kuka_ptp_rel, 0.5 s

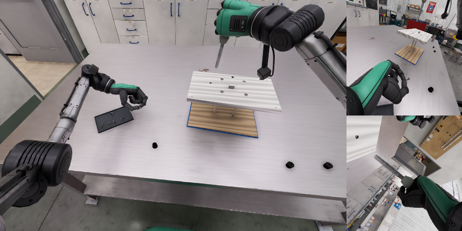R joints 64 37 -40 105 38 -42 -68, 681 -97 343, 99 -11 -9, 10 99 -11, 0, tips 35 64 102, 20 38 67, 5 37 67, -9 33 63, -21 31 60. L joints 52 21 -7 54 80 -103 -28, 541 188 71, -57 -51 -64, -66 75 -1, 0, tips 18 -41 106, 19 -54 107, 7 -45 63, -10 -43 56, -22 -42 51. Torso joints 205. Base. Head 6 39. Camera 159 9 491, 65 9 -75, 11 -99 -2

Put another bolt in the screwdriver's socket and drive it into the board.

R: PTP_REL {A1 -5.54, A2 -13.91, A3 -1.66, A4 10.43, A5 -36.27, A6 -23.47, A7 21.89}
R: SET_little({little_x -0.4, little_y -0.1, little_z 1.6})
L: PTP_REL {A1 -2.12, A2 -5.79, A3 3.12, A4 -0.56, A5 5.47, A6 -1.62, A7 16.42}
